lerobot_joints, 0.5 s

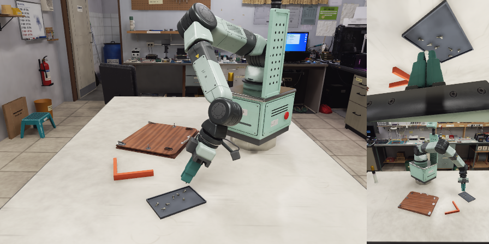R joints -77 69 45 102 -101 59 133, -88 497 64, 31 34 -89, -74 68 0, 6. Camera -596 1012 487, 67 -66 -33, -70 -72 1
{"j1.pos": -76.9, "j2.pos": 68.6, "j3.pos": 44.8, "j4.pos": 102.4, "j5.pos": -100.5, "j6.pos": 59.3, "j7.pos": 133.2, "grip.pos": 6}

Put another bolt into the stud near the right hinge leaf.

{"j1.pos": -66.3, "j2.pos": 66.0, "j3.pos": 47.5, "j4.pos": 108.2, "j5.pos": -100.9, "j6.pos": 48.0, "j7.pos": 110.3, "grip.pos": 8}
